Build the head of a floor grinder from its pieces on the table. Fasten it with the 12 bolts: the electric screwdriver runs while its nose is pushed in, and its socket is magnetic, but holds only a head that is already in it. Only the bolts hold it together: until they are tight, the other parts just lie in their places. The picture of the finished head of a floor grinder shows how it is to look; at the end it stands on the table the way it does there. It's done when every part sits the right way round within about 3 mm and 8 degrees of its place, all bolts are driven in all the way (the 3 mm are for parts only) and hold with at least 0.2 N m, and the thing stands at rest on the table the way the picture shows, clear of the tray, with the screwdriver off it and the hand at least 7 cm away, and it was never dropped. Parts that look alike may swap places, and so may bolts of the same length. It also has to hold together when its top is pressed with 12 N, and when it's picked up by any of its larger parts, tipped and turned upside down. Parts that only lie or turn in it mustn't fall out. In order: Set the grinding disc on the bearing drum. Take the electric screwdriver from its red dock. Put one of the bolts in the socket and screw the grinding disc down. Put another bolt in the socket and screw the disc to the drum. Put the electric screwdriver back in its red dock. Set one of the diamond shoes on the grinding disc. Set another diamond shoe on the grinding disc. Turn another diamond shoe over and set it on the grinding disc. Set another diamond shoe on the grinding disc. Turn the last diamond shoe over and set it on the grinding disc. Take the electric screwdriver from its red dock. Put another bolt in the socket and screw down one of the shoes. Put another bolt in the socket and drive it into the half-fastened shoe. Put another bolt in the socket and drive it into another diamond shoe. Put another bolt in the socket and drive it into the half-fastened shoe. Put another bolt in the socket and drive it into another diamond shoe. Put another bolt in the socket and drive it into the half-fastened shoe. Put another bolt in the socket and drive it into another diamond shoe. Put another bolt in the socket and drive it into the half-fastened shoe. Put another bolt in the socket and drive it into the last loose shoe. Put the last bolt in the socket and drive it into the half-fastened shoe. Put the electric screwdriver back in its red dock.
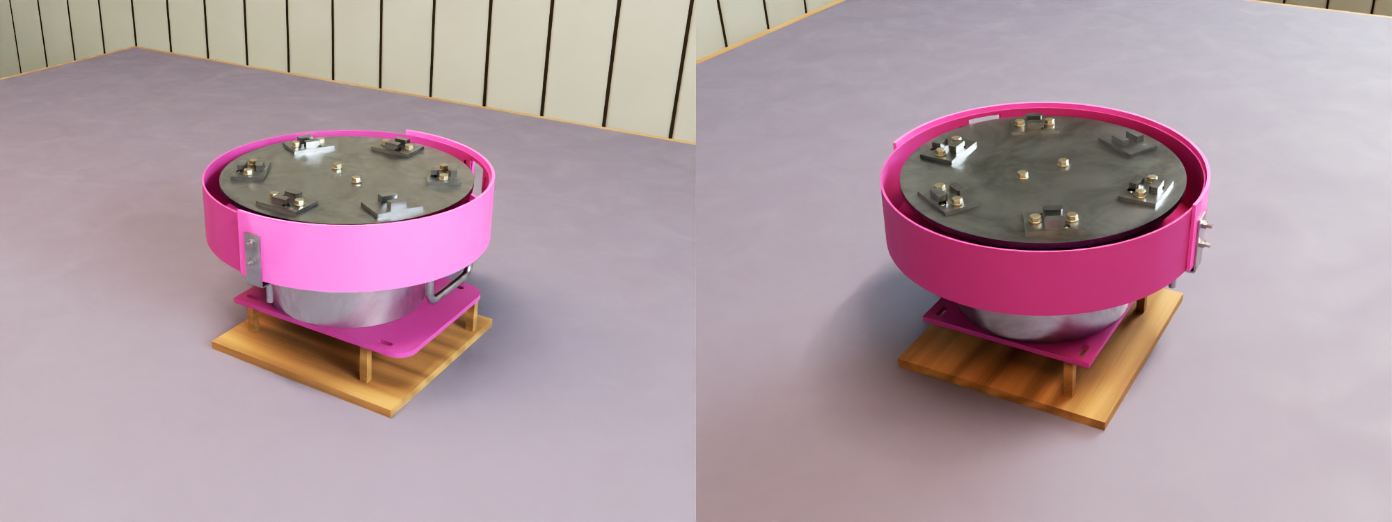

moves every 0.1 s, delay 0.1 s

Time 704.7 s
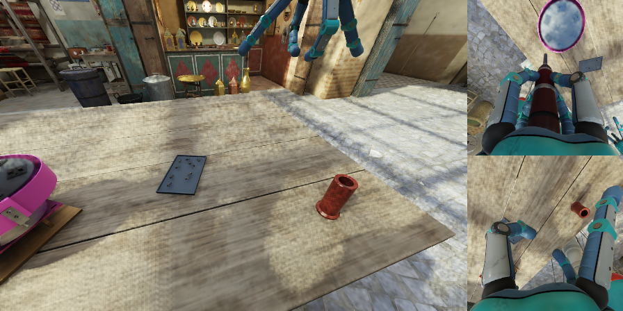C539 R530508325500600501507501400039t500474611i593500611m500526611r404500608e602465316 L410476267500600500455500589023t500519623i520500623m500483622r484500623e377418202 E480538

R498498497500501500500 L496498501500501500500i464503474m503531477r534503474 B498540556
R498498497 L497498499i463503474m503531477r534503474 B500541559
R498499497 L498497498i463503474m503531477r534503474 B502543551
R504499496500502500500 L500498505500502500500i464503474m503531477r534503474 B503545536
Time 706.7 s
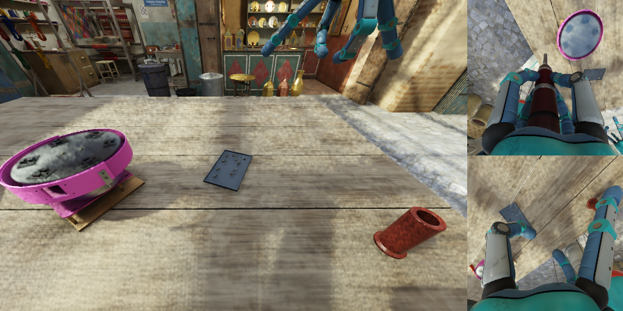C539 R539508320500600501496501400039t500474611i593500611m500526611r404500608e610463311 L413476275500600500466500594023t500519623i520500623m500483622r484500623e380415210 E480538

R505498497500502500500 L503497503500502500500i463503474m503531478r533504475
L504498506i464503474m503531478r533504475
R501499499500500500500 L502498499500500500500i464504474m503531478r533504475
R497498498 L499497494i464504474m503530478r533504475
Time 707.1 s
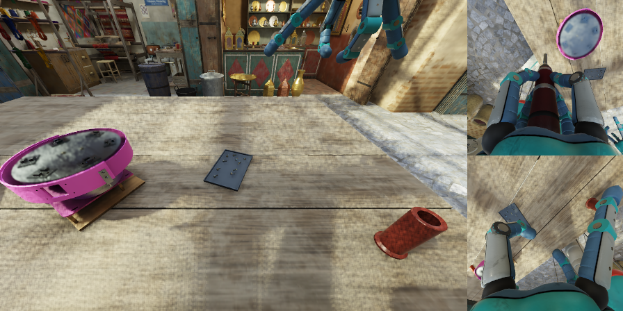C539 R540508320500600501494501400039t500474611i593500611m500526611r404500608e611463310 L414475276500600499467501594023t500519623i521500623m500483622r484500623e381415211 E480538

R497498499500499500500 L498497495501499500500t501475483i463504474m503530478r533504475
R499499501500499500500 L499498498t501475483i463504474m503530478r533504475
R499499501 Li464504474m503530478r533504475
Lt501475484i464504475m503530479r533504476
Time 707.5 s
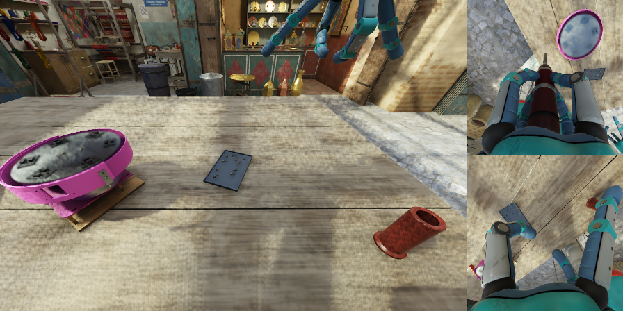C539 R538508320500600501496501400039t500474611i593500611m500526611r404500608e610463312 L413475275500600500466500594023t500519622i521500623m500483622r484500623e380416210 E480538

Lt501475484i464504475m503530479r533504476
R501498499 Lt501475484i463504474m503530479r533504476
Lt501475484i463504474m503530479r533504476
Lt501475484i464504474m503530479r533504476
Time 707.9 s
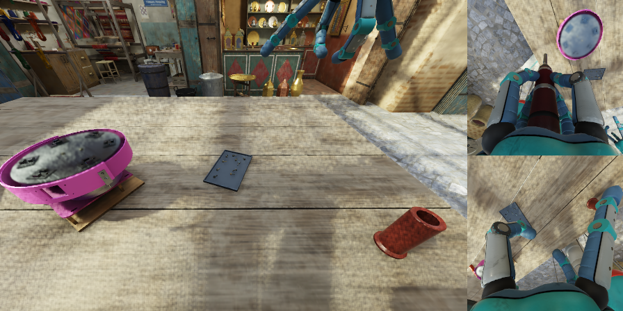C539 R538508320500600501496501400039t500474611i593500611m500526611r404500608e610463312 L413475275500600500466500594023t500519622i521500623m500483622r484500623e380416210 E480538

Lt501475484i464504474m503530479r533504476
Lt501475484i464504474m503530479r533504476
Lt501475484i463504474m504530479r533504476
Lt501475484i463504474m504530479r532504476
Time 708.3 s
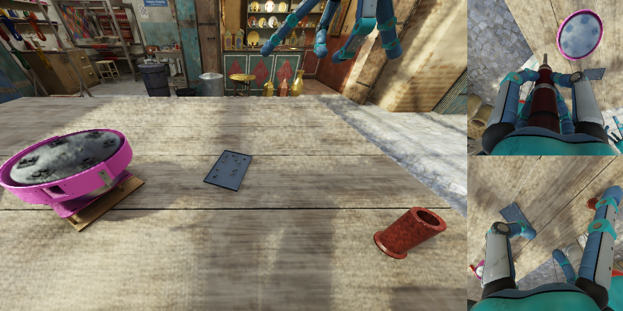C539 R538508320500600501496501400039t500474611i593500611m500526611r404500608e610463312 L413475275500600500466500594023t500519622i521500623m500483622r484500623e380416210 E480538

Lt501475484i464504474m504530479r532504476
Lt501475484i464504474m504530479r532504476
Lt501475484i464504474m504530479r532504476
Lt501475484i463504474m504530479r532504476
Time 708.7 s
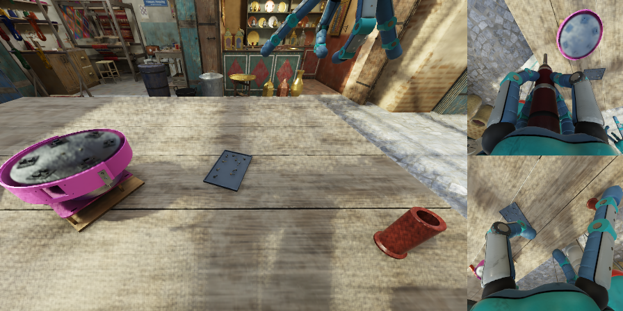C539 R538508320500600501496501400039t500474611i593500611m500526611r404500608e610463312 L413475275500600500466500594023t500519622i521500623m500483622r484500623e380416210 E480538

Lt501475484i463504474m504530479r532504476
Lt501475484i463504474m504530479r532504476
Lt501475484i464504474m504530479r532504476
Lt501475484i464504474m504530479r532504476
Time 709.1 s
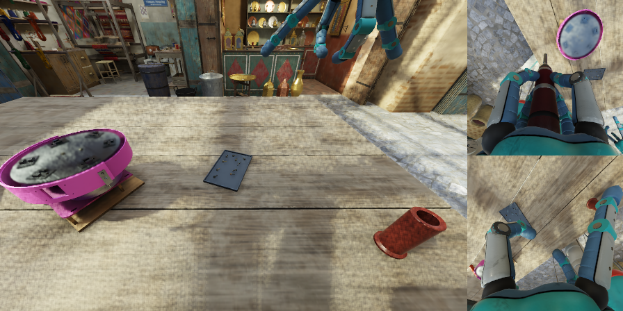C539 R538508320500600501496501400039t500474611i593500611m500526611r404500608e610463312 L413475275500600500466500594023t500519622i520500623m500483622r484500623e380416210 E480538

Lt501475484i463504474m504530479r532504476
Lt501475484i463504474m504530479r532504476
Lt501475484i463504474m504530479r532504476
Lt501475484i464504474m504530479r532504476
Lt501475484i464504474m504530479r532504476
Lt501475484i463504474m504530479r532504476
Lt501475484i463504473m504529479r532504476
Lt501475484i463504474m504529480r532505477
Lt501475484i464504474m504529479r532505476
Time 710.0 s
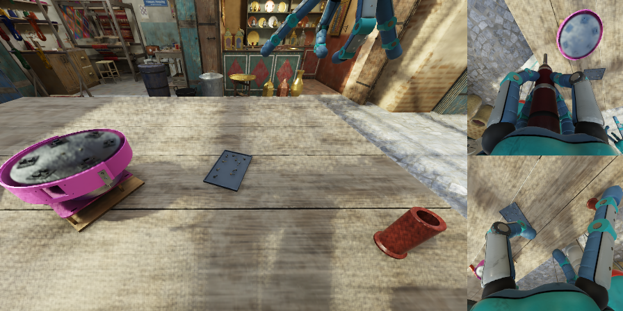C539 R538508320500600501496501400039t500474611i593500611m500526611r404500608e610463312 L413475275500600500466500594023t500519622i520500623m500483622r484500623e380416210 E480538

Lt501475484i464504474m504529479r532505476
Lt501475484i463504474m504529480r532505477
Lt501475484i463504474m504529480r532505477
Lt501475484i463504474m504529480r532505477
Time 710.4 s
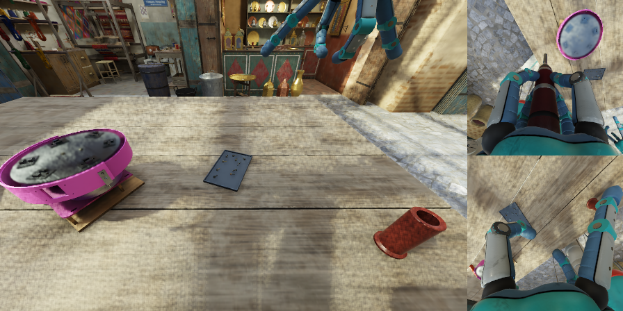C539 R538508320500600501496501400039t500474611i593500611m500526611r404500608e610463312 L413475275500600500466500594023t500519622i520500623m500483622r484500623e380416210 E480538

Lt501475484i464504474m504529480r532505477
Lt501475484i464504474m504529480r532505477
Lt501475484i463504474m504529480r532505477
Lt501475484i463505474m504529480r532505477
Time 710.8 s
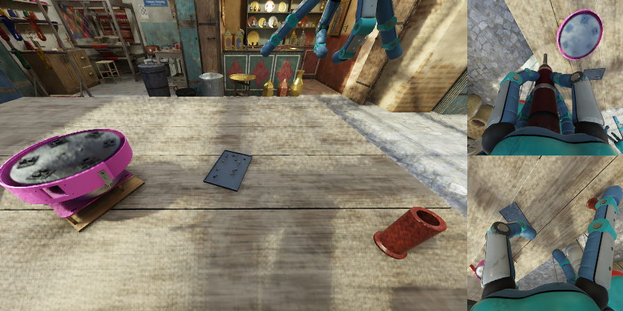C539 R538508320500600501496501400039t500474611i593500611m500526611r404500608e610463312 L413475275500600500466500594023t500519622i521500623m500483622r484500623e380416210 E480538

Lt501475484i463505474m504529480r532505477
Lt501475484i463505474m504529480r532505477
Lt501475484i464505474m504529480r532505477
Lt501475484i463505474m504529480r532505477
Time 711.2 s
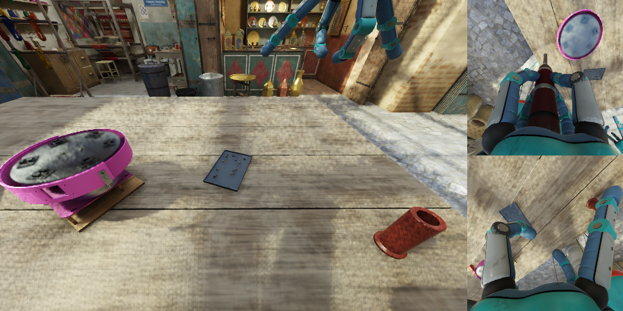C539 R538508320500600501496501400039t500474611i593500611m500526611r404500608e610463312 L413475275500600500466500594023t500519622i520500623m500483622r484500623e380416210 E480538

Lt501475484i463505474m504529480r532505477
Lt501475484i463505474m504529480r532505477
Lt501475484i463505474m504529480r532505477
Lt501475484i463505474m504529480r532505477
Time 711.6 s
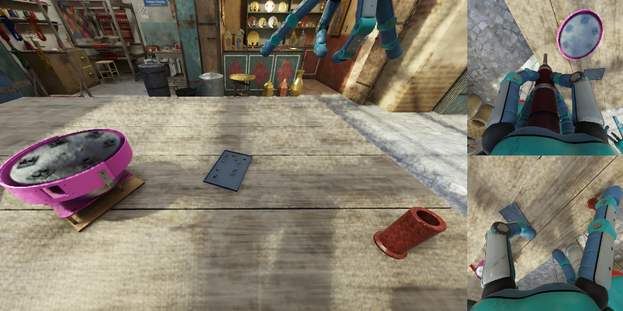C539 R538508320500600501496501400039t500474611i593500611m500526611r404500608e610463312 L413475275500600500466500594023t500519622i520500623m500483622r484500623e380416210 E480538

Lt501475484i463505474m505529480r532505477
Lt501475484i463505474m505529480r532505477
Lt501475484i463505474m505529480r532505477
Lt501475484i463505474m505529480r532505477
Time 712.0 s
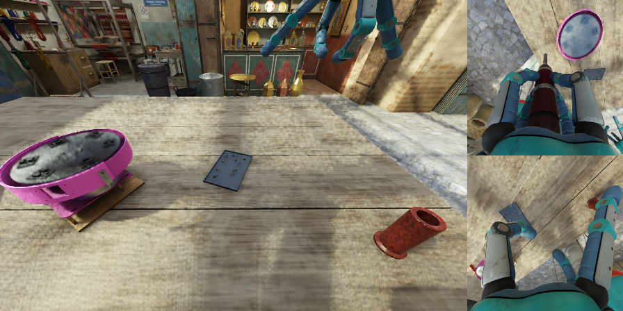C539 R538508320500600501496501400039t500474611i593500611m500526611r404500608e610463312 L413475275500600500466500594023t500519622i520500623m500483622r484500623e380416210 E480538

Lt501475484i463505473m505529480r532505477
Lt501475484i463505473m505529480r531505477
Lt501475484i464505473m505529480r531505477
Lt501475484i464505474m505529480r531505477
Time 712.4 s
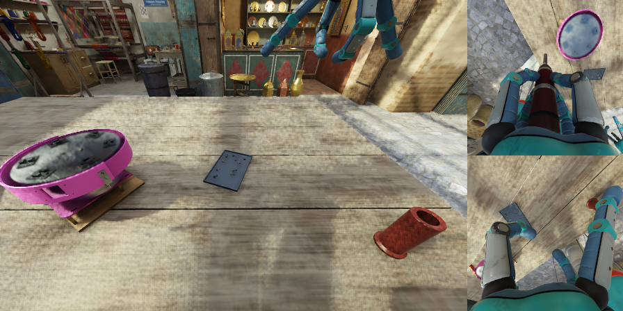C539 R538508320500600501496501400039t500474611i593500611m500526611r404500608e610463312 L413475275500600500466500594023t500519622i520500623m500483622r484500623e380416210 E480538

Lt501475484i463505473m505529480r531505477
Lt501475484i464505474m505529480r531505477
Lt501475484i464505474m505528480r531505477
Lt501475484i464505474m505528480r531505477
